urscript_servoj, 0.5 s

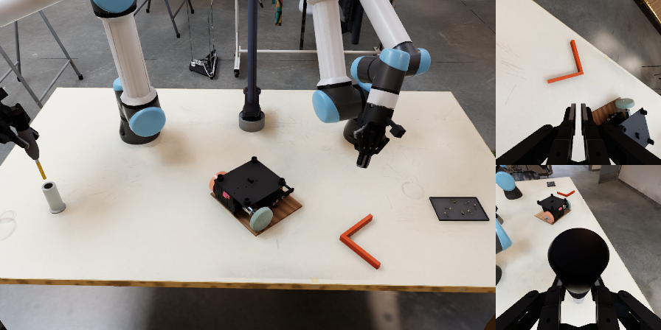R joints -62 4 101 62 58 -149, 453 -596 272, 20 75 -63, 97 -26 0, 33. L joints -19 -30 146 138 68 -167, 436 316 196, 47 -23 -85, 36 -84 42, 8. Camera 1334 13 937, -76 -2 -65, -2 100 0
servoj([-1.0772, 0.0614, 1.7631, 1.0872, 1.0074, -2.6091]) # right
rq_move(157) # right
servoj([-0.3366, -0.5298, 2.5424, 2.4160, 1.1948, -2.9184]) # left
rq_move(232) # left

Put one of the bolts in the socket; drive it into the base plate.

servoj([-1.0776, 0.0620, 1.7606, 1.0838, 1.0075, -2.6103]) # right
rq_move(186) # right
servoj([-0.5951, -0.4019, 2.3456, 2.0554, 1.2625, -3.0127]) # left
rq_move(229) # left
